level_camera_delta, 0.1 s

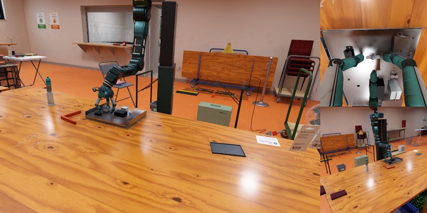R -317 460 1180, 0 100 1, 82 -1 58, 54, tips 0 -35 153, 30 18 153, -31 18 153. Base. Camera 494, 2 34 94, 100 -5 0

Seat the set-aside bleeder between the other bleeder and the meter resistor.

R501501499500500500487t500506498i492496497m508495497 B500500500
